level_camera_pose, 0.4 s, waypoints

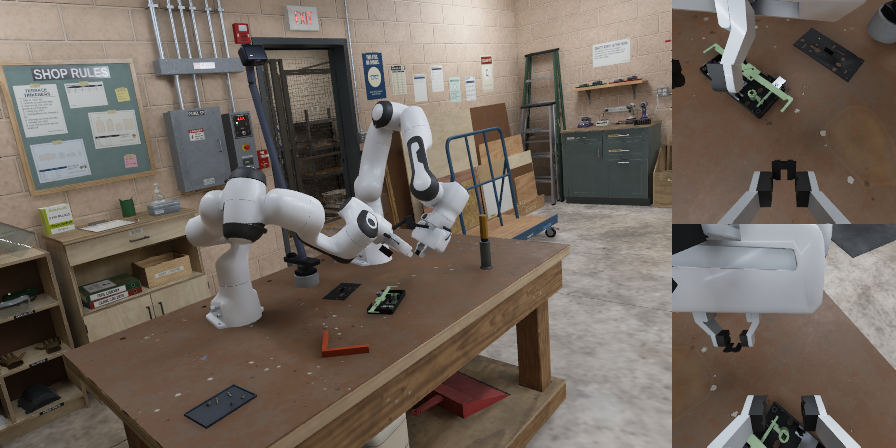R 182 479 1620, 68 72 17, 25 -1 -97, 29. L 240 513 1700, -64 75 -14, -27 -5 96, 18. Camera 643, -3 21 98, 99 13 0
R546620655568572517525499403029 L560628675436575486473495596018

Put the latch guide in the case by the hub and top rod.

R548622656569571517524500403029 L559630659431571484476499597016
